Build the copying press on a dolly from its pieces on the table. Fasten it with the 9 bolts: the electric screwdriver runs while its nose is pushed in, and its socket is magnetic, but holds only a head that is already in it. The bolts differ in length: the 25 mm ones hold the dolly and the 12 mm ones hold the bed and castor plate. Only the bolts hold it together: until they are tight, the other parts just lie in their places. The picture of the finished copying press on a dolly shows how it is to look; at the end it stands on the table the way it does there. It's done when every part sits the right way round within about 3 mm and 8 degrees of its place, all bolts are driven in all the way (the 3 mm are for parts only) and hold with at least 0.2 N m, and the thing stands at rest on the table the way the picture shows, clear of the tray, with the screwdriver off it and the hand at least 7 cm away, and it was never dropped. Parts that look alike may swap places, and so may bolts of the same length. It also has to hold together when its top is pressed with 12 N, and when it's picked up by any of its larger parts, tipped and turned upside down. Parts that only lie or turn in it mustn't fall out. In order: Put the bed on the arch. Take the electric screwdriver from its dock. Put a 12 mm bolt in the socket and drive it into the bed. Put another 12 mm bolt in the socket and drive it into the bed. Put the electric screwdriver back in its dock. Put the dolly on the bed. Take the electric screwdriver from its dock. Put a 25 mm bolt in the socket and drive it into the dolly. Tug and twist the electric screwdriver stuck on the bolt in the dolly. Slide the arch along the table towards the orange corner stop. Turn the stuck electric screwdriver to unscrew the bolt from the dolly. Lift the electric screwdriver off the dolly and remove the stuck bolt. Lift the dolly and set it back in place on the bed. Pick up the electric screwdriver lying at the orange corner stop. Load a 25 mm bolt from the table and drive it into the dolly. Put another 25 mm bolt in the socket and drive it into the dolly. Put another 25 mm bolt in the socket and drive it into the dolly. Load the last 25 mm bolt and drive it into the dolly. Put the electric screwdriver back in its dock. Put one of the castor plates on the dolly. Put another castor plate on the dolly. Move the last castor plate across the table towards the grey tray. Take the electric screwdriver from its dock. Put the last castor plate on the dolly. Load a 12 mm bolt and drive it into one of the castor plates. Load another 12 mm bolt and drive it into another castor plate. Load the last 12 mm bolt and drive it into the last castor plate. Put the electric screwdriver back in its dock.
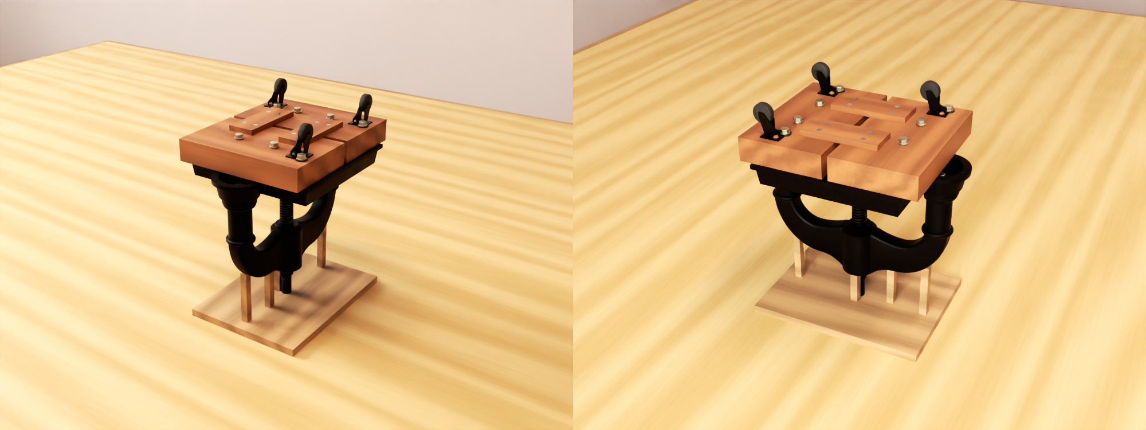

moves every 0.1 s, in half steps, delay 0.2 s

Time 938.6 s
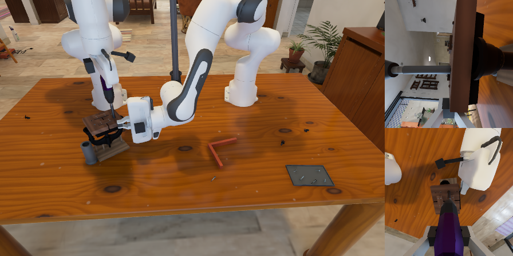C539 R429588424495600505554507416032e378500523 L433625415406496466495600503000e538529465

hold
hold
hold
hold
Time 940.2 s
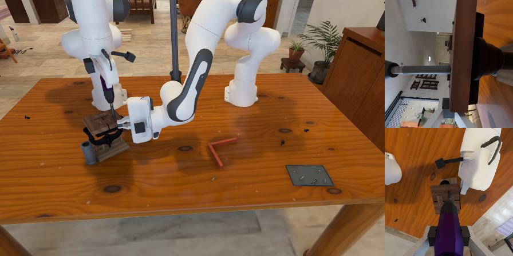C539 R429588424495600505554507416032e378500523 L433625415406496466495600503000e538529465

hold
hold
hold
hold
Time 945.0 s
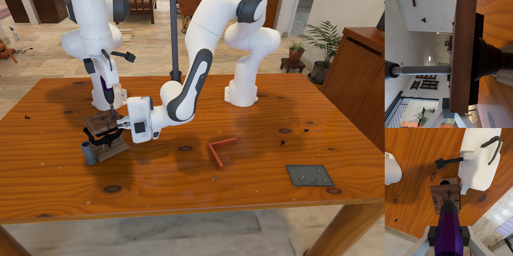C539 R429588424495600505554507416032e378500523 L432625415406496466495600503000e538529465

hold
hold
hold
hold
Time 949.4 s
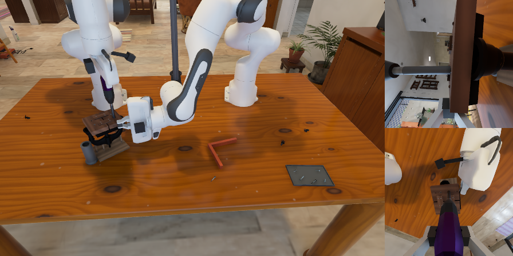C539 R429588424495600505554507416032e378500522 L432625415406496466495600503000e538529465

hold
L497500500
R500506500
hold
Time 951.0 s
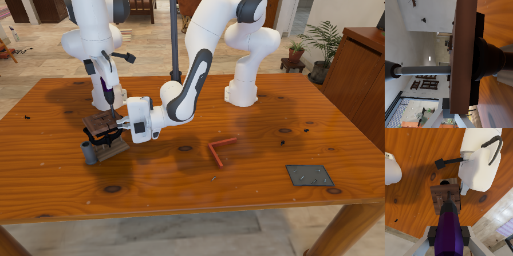C539 R429589423495600506554507416032e378500522 L432625415406496466495600503000e538529465

R499512501 L501500501
hold
hold
hold
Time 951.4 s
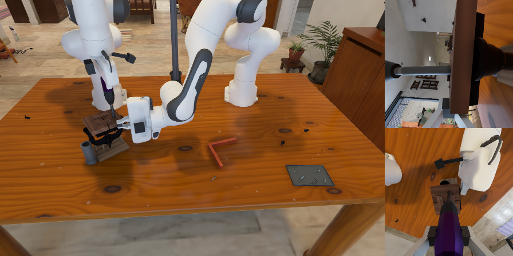C539 R429589423495600505553507416032e378500522 L432625415406496466495600503000e538529465

hold
hold
hold
hold
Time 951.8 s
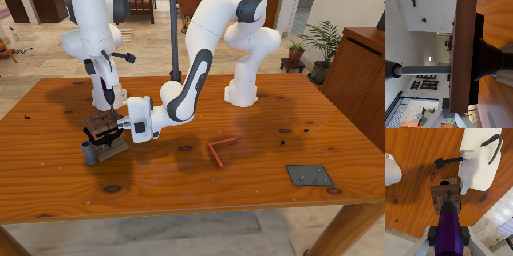C539 R429589424495600505553507416032e378500522 L432625415406496466495600503000e538529465

hold
hold
hold
hold
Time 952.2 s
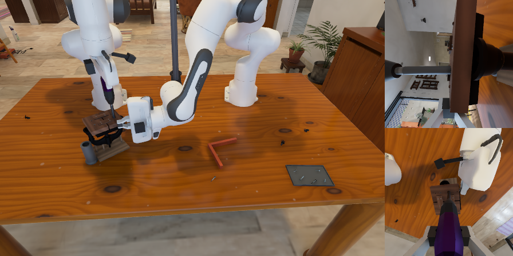C539 R429589424495600505553507416032e378500522 L432625415406496466495600503000e538529465

hold
hold
hold
hold
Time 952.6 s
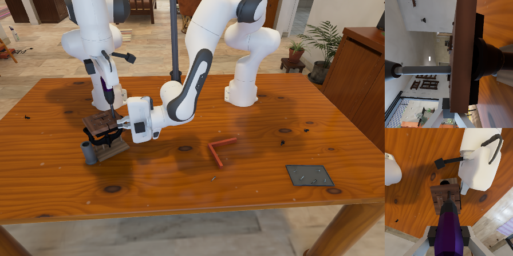C539 R429589424495600505553507416032e378500522 L432625415406496466495600503000e538529465

hold
hold
hold
hold
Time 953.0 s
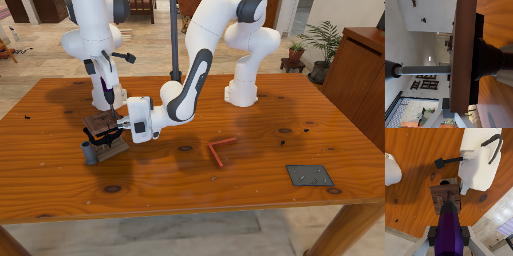C539 R429589424495600505553507416032e378500522 L432625415406496466495600503000e538529465

hold
hold
hold
hold
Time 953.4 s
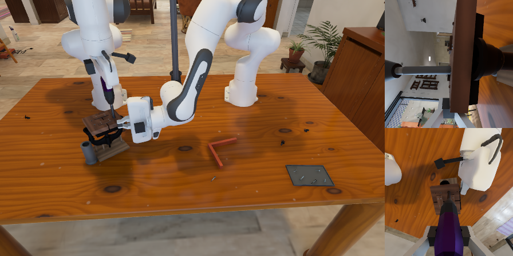C539 R429589424495600505553507416032e378500522 L432625415406496466495600503000e538529465

hold
hold
hold
hold
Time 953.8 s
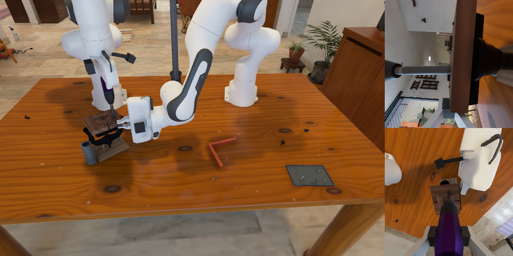C539 R429589424495600505553507416032e378500522 L432625415406496466495600503000e538529465

hold
R500514500 L497500500
R500514500501500501500
R500514497
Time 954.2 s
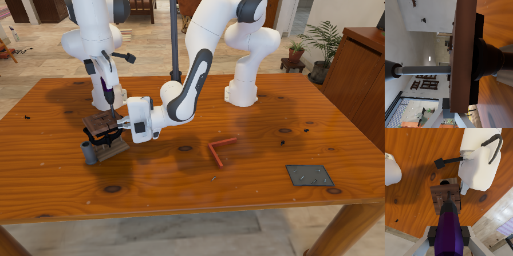C539 R429589424495600505553507416031e378500522 L432625415406496466495600503000e538529465

R500514497
R500514497503500503500 L499500504
R501516499
hold
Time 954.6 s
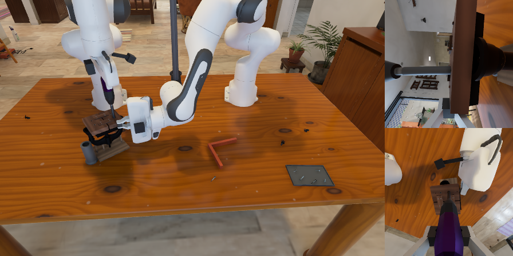C539 R429589423494600506553508416032e379500521 L432625415406496465495600503000e538529465

R500516500
L494500506
hold
hold
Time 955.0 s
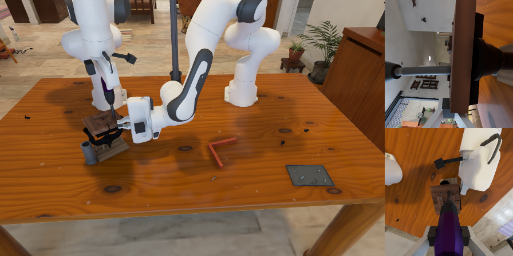C539 R429589423494600506553509416032e379500521 L433625415406496465495600503000e538529465

hold
hold
hold
hold
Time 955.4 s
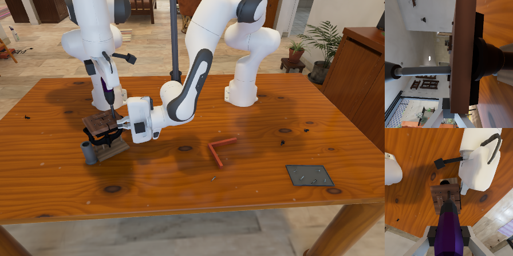C539 R429589423494600506553509416032e379500521 L433625414406496465495600503000e538529465

hold
hold
hold
hold
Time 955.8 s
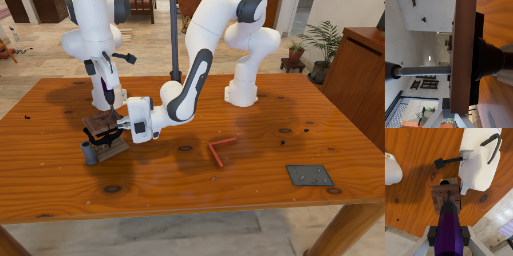C539 R429589423494600506553509416032e379500521 L432625415406496465495600503000e538529465

hold
hold
hold
hold
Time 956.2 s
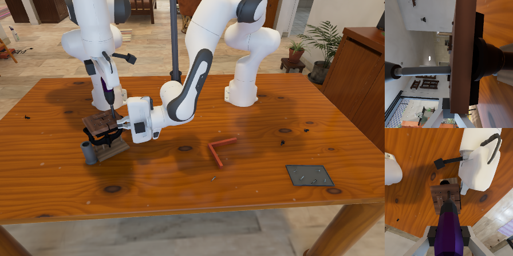C539 R429589423494600506553509416032e379500521 L432625415406496465495600503000e538529465

hold
hold
hold
hold
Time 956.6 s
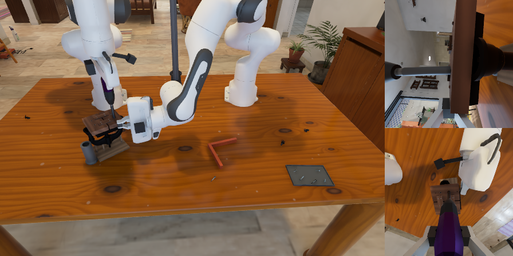C539 R429589423494600506553509416032e379500521 L432625415406496465495600503000e538529465

hold
hold
R500498500500500500500 L500500500500500500500
hold
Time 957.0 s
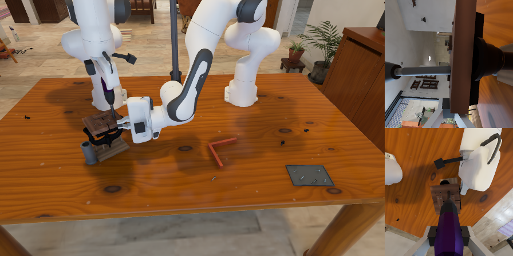C539 R429589423493600506553509416032e379500521 L432625415406496465495600503000e538529465

hold
hold
hold
hold
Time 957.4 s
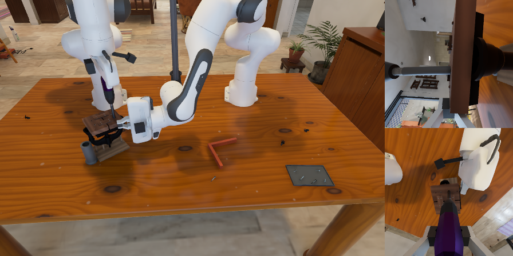C539 R429588423494600506553508416032e379500521 L433625415406496465495600503000e538529465

hold
hold
R500504497
R501504499501500501500
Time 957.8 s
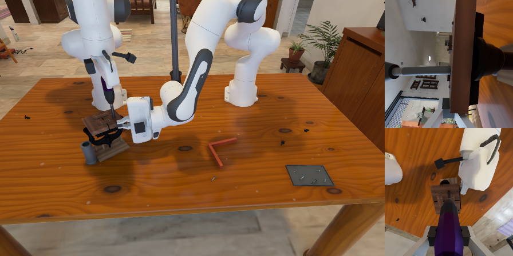C539 R429588423494600506553508416032e379500521 L433625415406496465495600503000e538529465

R503502497
R503504497503502503500 L499500501
hold
R501504499503500503500 L497500503
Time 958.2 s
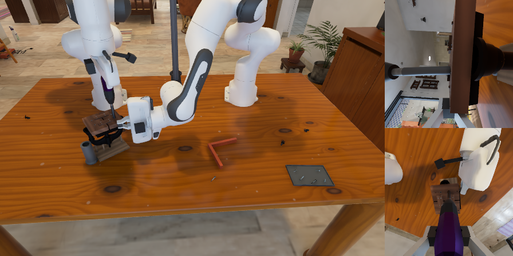C539 R429588422493600507553509416032e379500520 L433625414406496465495600503000e538529465

R500504497
hold
R501504499
hold
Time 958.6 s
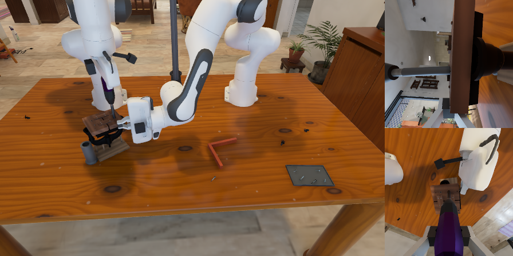C539 R430588422493599507553510416032e380499519 L433625414406496465495600503000e538529465

hold
hold
hold
hold
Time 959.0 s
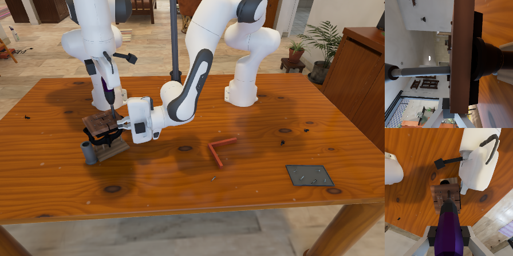C539 R430588422493599508553510416032e380499519 L433625414406496465495600503000e538529465

hold
hold
hold
hold
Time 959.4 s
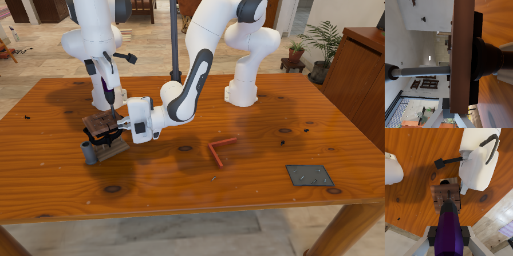C539 R430588422493599508553510416032e380499519 L433625414407496465495600503000e538529465

hold
hold
hold
hold
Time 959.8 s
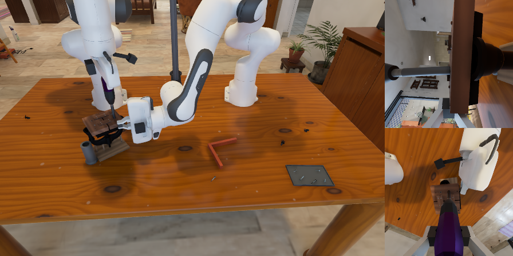C539 R430588422492599508553510416032e380499519 L433625414406496465495600503000e538529465

hold
hold
R500504500
hold
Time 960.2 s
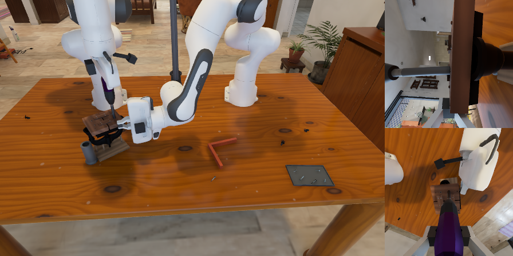C539 R430588422493599508553510416032e380499519 L433625414406496465495600503000e538529465

hold
hold
hold
hold
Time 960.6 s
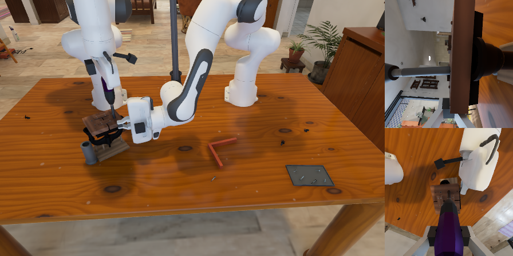C539 R430588422493599508553510416032e380499519 L433625414406496465495600503000e538529465

hold
hold
hold
hold
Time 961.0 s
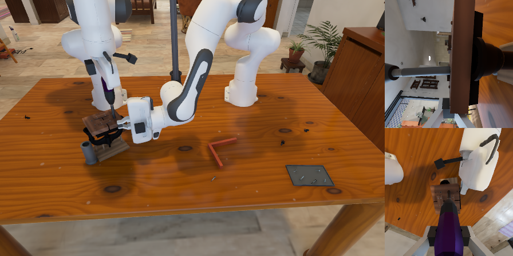C539 R430588422492599508553511416032e380499519 L433625414406496465495600503000e538529465

hold
hold
hold
hold
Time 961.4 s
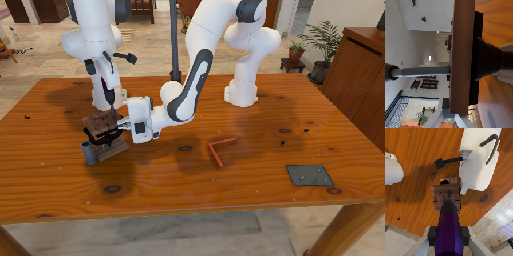C539 R430588422492599508553511416032e380499519 L433625414406496465495600503000e538529465

hold
hold
hold
hold
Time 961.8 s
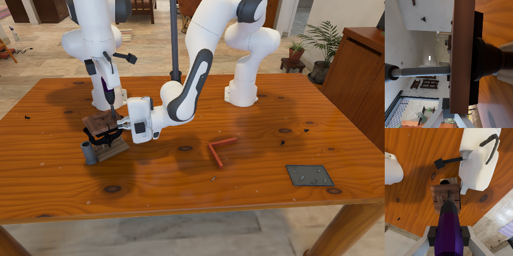C539 R430588422493599508553510416032e380499519 L433625414407496465495600503000e538529465

hold
hold
hold
hold
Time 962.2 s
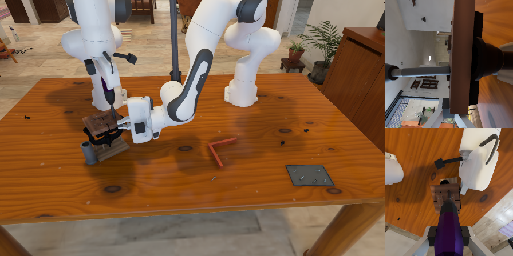C539 R430588422492599508553510416032e380499519 L433625414407496465495600503000e538529465

hold
hold
hold
hold
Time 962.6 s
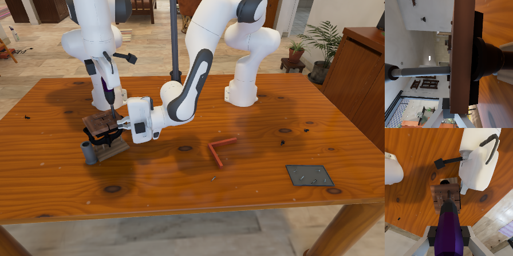C539 R430588422493599508553510416032e380499519 L433625414406496465495600503000e538529465

hold
hold
hold
hold
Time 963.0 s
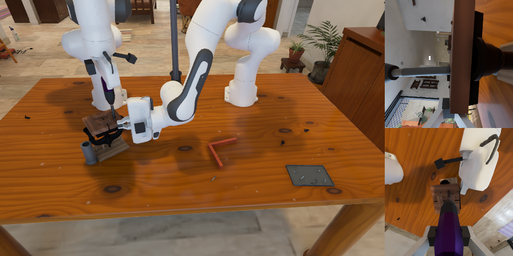C539 R430588422493599508553510416032e380499519 L433625414407496465495600503000e538529465

hold
hold
hold
hold
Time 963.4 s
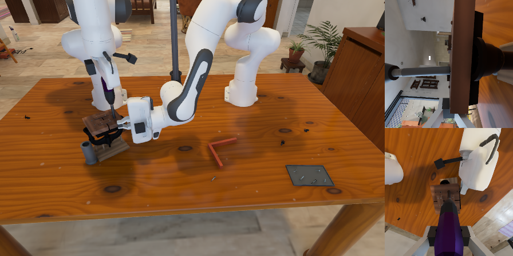C539 R430588422493599508553510416032e380499519 L433625414407496465495600503000e538529465

hold
hold
R500506500
hold
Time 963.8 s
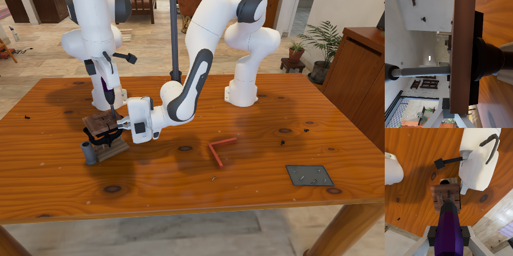C539 R430588422493599508553510416032e380499519 L433625414406496465495600503000e538529465

R500506500
hold
hold
R499506499
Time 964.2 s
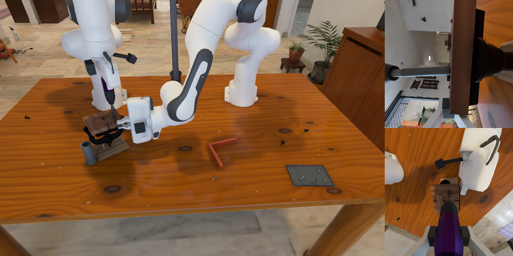C539 R430588422493599508554511416032e380499519 L433625414406496465495600503000e538529465

R499508499
hold
hold
R500508500
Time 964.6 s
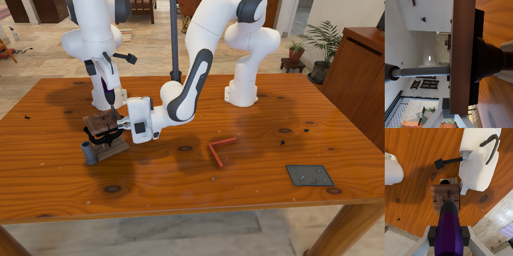C539 R430589422493599508553511416032e380499519 L433625414406496465495600503000e538529465

hold
R497510500
hold
R499510499
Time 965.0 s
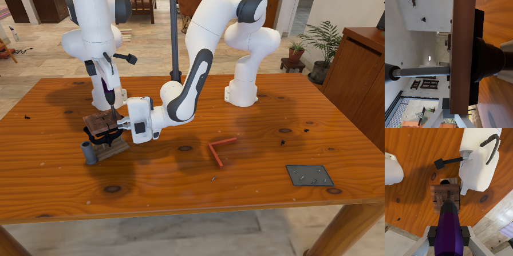C539 R430589422493599508553510416032e380499519 L433625414406496465495600503000e538529465

hold
hold
R499512501
hold
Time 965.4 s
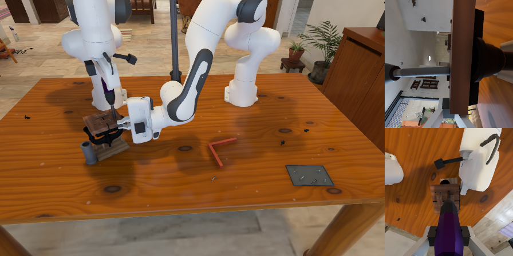C539 R430589422493599508553511416032e380499519 L433625414406496465495600503000e538529465

hold
R500514500
hold
R499516501501500501500
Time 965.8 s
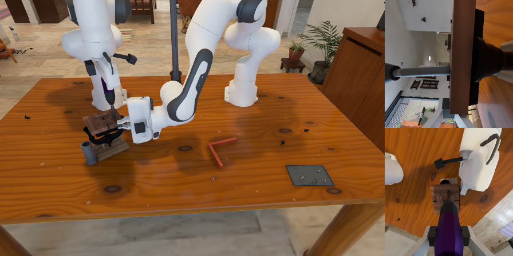C539 R430589422493599508553511416032e380499519 L433625414406496465495600503000e538529465

hold
hold
hold
hold
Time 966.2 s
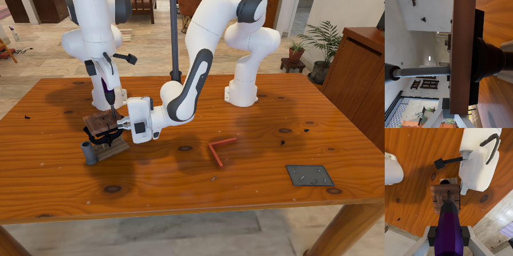C539 R430589422493599508553511416032e380499519 L433625414406496465495600503000e538529465

hold
hold
hold
hold
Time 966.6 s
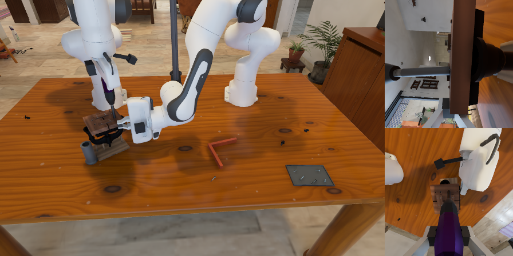C539 R430589422493599508553511416032e380499519 L433625414406496465495600503000e538529465

hold
hold
hold
L497498503
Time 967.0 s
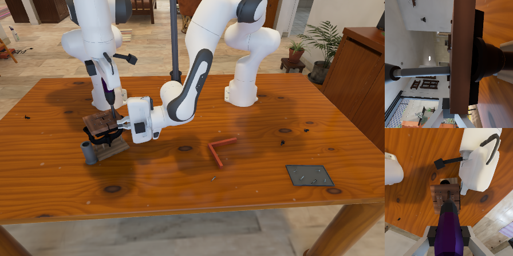C539 R430589422492599508553511416032e381499519 L433625414406496465495600503000e538529465

hold
L496500504
hold
L496500507
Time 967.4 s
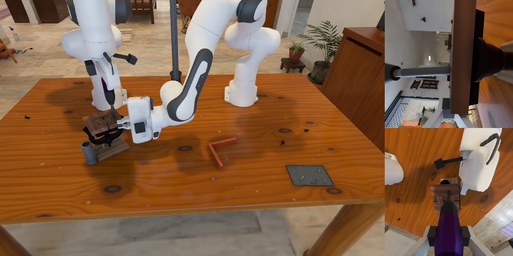C539 R430589422492599508553511416032e381499519 L433625414406496465495600503000e538529465

hold
hold
hold
hold
